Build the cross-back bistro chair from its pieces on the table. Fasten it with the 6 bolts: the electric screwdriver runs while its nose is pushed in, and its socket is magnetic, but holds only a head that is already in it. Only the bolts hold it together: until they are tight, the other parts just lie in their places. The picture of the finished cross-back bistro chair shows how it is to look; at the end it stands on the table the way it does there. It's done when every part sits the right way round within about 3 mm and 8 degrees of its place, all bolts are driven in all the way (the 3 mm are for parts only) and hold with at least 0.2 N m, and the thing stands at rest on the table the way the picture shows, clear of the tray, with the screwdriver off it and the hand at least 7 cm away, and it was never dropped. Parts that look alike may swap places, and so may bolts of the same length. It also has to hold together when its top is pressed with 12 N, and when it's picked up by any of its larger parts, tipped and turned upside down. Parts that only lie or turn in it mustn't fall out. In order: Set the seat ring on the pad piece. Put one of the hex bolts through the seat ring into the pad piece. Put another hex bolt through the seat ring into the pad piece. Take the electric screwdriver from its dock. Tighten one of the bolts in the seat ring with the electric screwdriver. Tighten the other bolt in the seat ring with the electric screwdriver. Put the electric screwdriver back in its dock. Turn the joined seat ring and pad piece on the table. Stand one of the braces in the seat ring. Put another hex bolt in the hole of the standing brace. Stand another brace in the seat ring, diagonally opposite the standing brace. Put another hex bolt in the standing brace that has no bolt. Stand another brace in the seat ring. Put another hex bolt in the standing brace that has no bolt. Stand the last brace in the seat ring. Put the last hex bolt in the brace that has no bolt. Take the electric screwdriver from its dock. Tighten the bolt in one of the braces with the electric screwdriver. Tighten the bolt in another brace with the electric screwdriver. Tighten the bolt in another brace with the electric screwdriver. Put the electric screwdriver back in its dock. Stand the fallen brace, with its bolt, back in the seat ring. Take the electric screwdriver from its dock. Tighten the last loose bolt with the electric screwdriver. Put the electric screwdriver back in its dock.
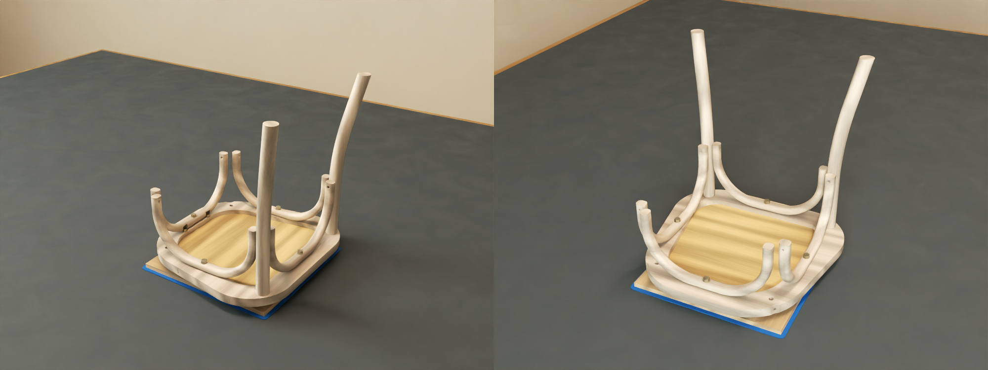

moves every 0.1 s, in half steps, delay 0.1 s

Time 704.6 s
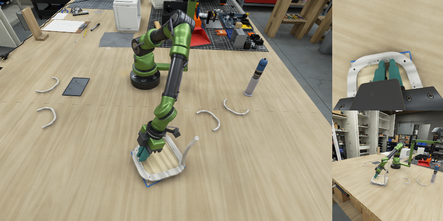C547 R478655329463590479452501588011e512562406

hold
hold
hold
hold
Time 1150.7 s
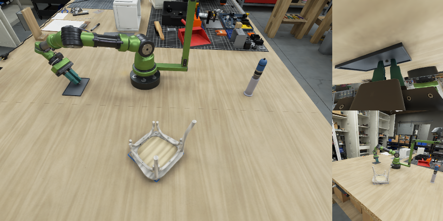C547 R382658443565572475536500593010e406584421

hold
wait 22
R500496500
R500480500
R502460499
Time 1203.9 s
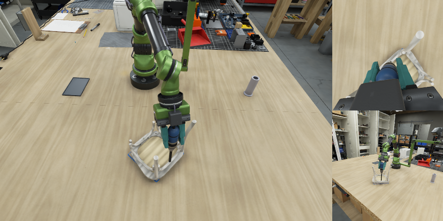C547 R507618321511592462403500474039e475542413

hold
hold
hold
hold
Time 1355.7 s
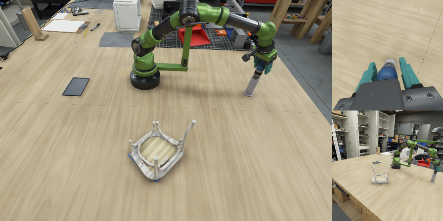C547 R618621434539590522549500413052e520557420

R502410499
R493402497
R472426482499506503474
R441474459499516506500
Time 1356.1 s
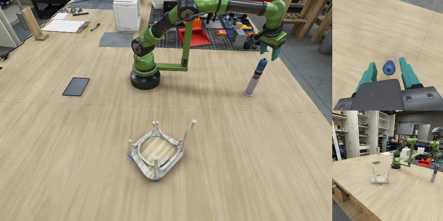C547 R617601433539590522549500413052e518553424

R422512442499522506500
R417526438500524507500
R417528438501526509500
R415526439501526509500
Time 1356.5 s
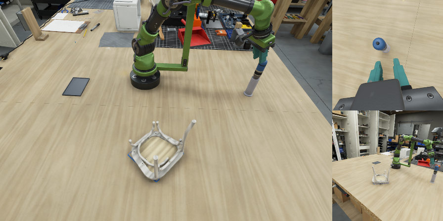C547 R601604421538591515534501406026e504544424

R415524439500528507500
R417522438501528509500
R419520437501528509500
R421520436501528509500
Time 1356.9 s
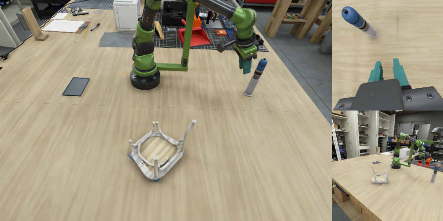C547 R583609408535593508513503401026e492538427

R419524435501528509500
R416524437503528508500
R414524438503528508500
R411524440503528508500
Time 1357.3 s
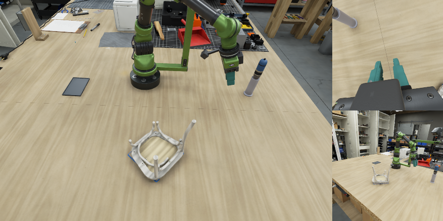C547 R564614394531595502492504400026e484535430

R411522440503528508500
R415522439503528508500
R417524438503526508500
R414524438503526508500
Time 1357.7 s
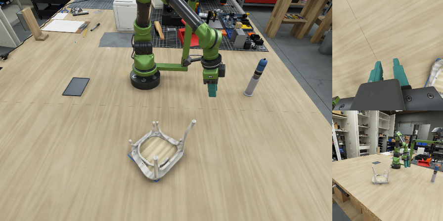C547 R546619380525597498471505405026e480534432

R411524440504528507500
R411524440504528507500
R414522441504528507500
R415522442504528507500
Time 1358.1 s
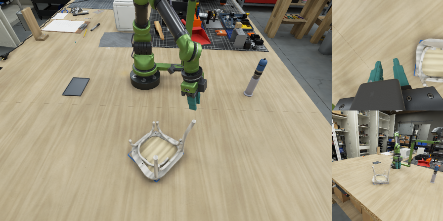C547 R527624367520598496451506413026e476534429

R415522442504530507500e479514466
R415522439504530507500
R416524441504528507500
R416526441504528507500
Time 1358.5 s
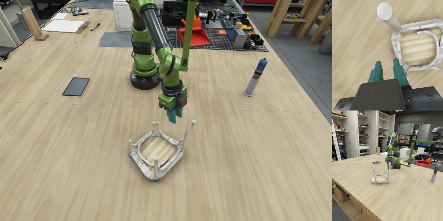C547 R508629354514599496433507426026e472537422

R416526441506528506500
R418524443506528506500
R420522444505526504500
R424524441505522504500
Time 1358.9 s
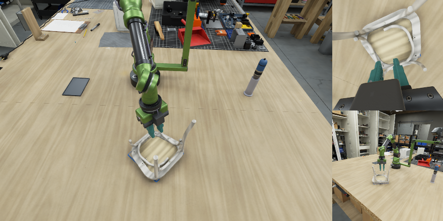C547 R490634342510600498419507442026e469543412

R435532448502518503500
R452542464502514503500
R471544480501508502500
R488536491
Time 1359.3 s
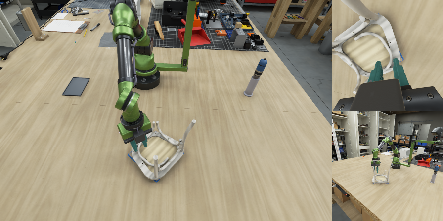C547 R477642332507600500412506453026e465550403

R499524498
R502512499
R502506499
hold
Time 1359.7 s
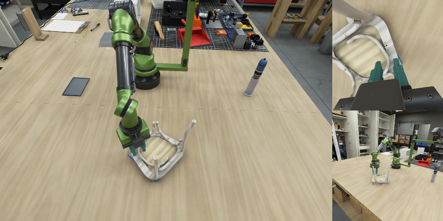C547 R476646331507600499412506453026e464553400

hold
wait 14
R500502500
R499510503500502500500
R499520503
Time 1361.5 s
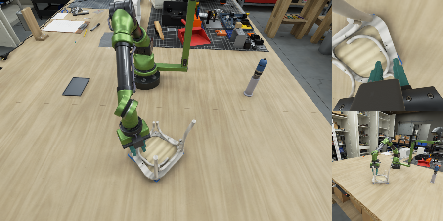C547 R477647331507600499412506453026e464553400

R499526503499502498500
R500526504
R499522503
R498516501
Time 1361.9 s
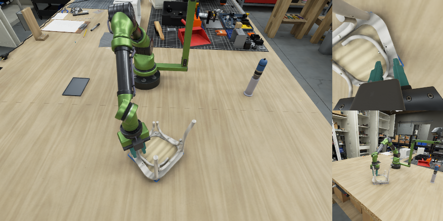C547 R477652332508600499411507454026e464554399

R498510501
R500504500
R500502500
R500500500500500500474
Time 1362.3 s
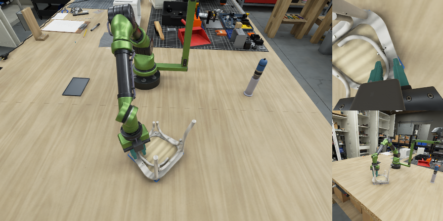C547 R476654332508600499411507454026e464555398

hold
R500500500
hold
hold
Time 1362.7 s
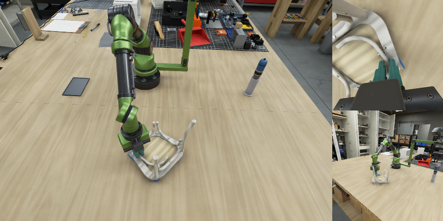C547 R476654332508600499411507455010e464555398

hold
hold
hold
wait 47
R500492500
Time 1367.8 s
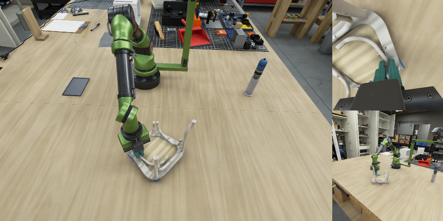C547 R476654332508600499411507455010e464555398

R501476502
R498450501
R493426500
R479412497498500501500
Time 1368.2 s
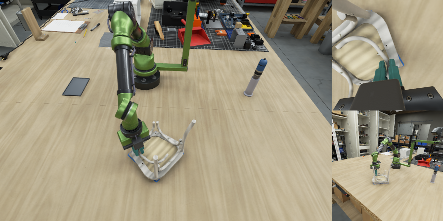C547 R476649332508600499411507455010e464553400

R460408492496502500500
R434426484494502501500
R411462475491504501500
R398490472489504502500
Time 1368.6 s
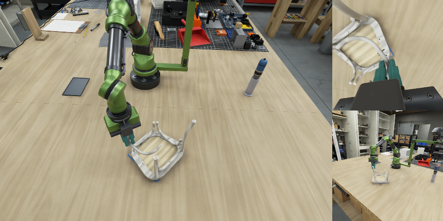C547 R467630331507600495411504455010e462547407

R393500472489504505500
R396510473489506505500
R402528474489506505500
R419554480492504505500
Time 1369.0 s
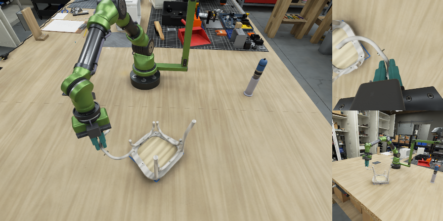C547 R445630325505599488409499458010e454551405

R445580487
R469590491497502502500
R482586494
R492570498498500501500
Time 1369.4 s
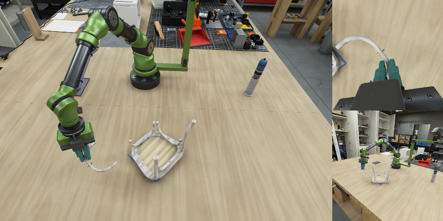C547 R432645321502599484408496460010e448558400

R497554499
R500536500
R501522502
R501514502
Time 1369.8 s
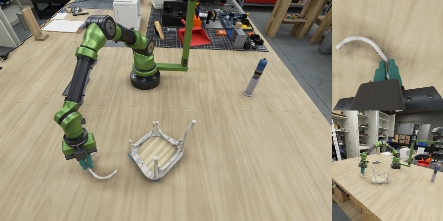C547 R431658321502598483408495460010e446563397

R500510500
R500506500
hold
R500502500
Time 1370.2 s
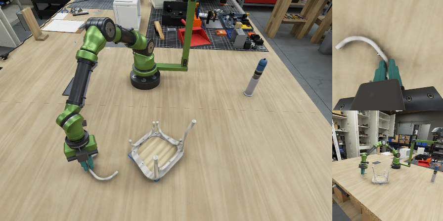C547 R431660321502598483408495460010e445564396

hold
hold
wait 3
R500500500500500500516
hold
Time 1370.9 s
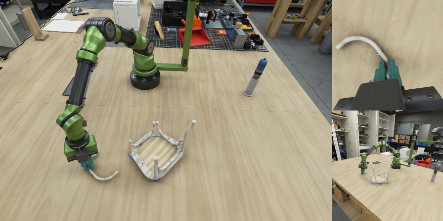C547 R431660321502598483408495460010e445564396

hold
hold
hold
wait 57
R501490502
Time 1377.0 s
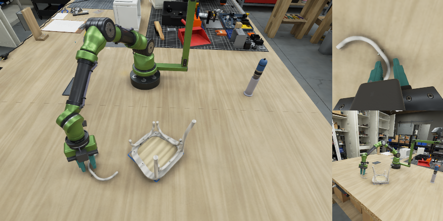C547 R431660321502598483408495460026e445564396

R501476502
R501460502497502499500
R501446502493504500500
R500454504487510498500
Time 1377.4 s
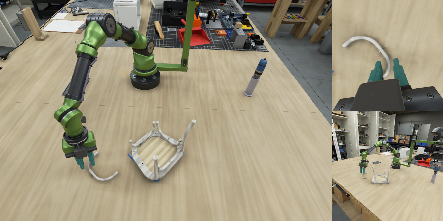C547 R431654321502598481408494461026e446562398

R500474507479516497500
R496488509474518495500
R496490509471518495500
R496490509471518492500
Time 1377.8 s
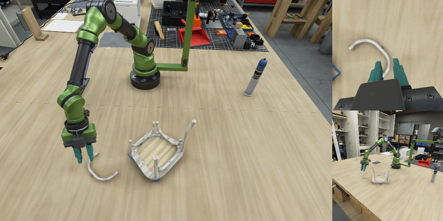C547 R431648323501594465404491473026e446553406

R497488511471518492500
R497488511471516492500
R496490509470516490500
R496490509472516489500
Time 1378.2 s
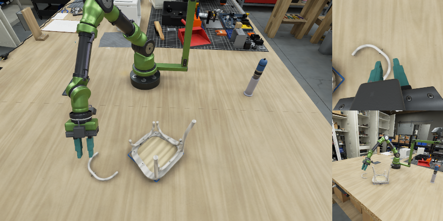C547 R430646325501584445401493488026e442548414

R496490509473516491500
R495504508479512492500
R497524502485506495500
R498534497491504496500
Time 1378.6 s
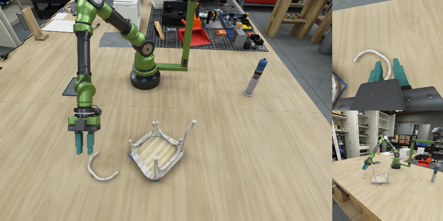C547 R429646327500572431400499499026e432549422

R499530494
R500520496
R499512498
hold
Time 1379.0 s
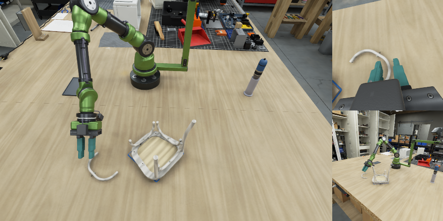C547 R429651326500570429400500500026e427555421

R500502500
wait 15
R499504498
R500514496
R500524493
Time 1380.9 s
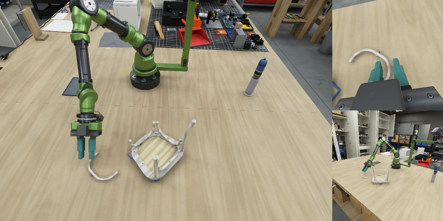C547 R429652326500570429400500500026e426555420

R499526491
R499520491
R500516496
R501512497
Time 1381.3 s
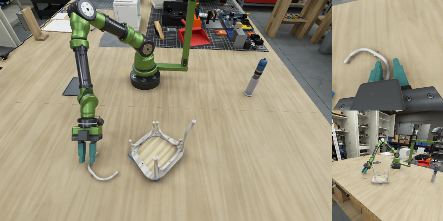C547 R429657324500570429400500500026e425559417

R501508497
R501504497
hold
hold
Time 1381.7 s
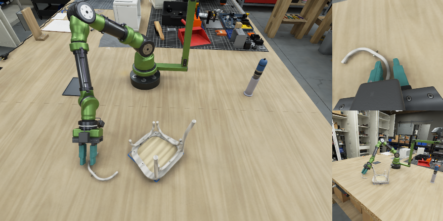C547 R429659323500570429400500500026e424561416

R500498500500500500474
hold
R500500500
hold
hold
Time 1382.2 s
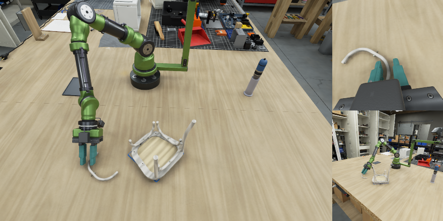C547 R429659323500570429400500500018e424560416

hold
hold
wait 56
R500494500
R500478500
